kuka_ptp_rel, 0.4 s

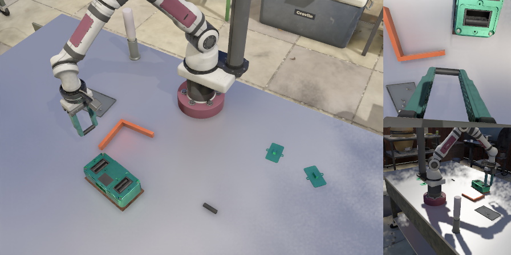R joints 27 32 101 -16 55 60, 362 -190 114, -1 -1 -100, 98 -18 -1, 43. Camera 783 442 936, -54 -34 -77, -52 86 -1

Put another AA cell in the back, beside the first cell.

PTP_REL {A1 -10.67, A2 3.06, A3 -5.68, A4 -0.42, A5 3.10, A6 8.89}
GRIP(37.2)
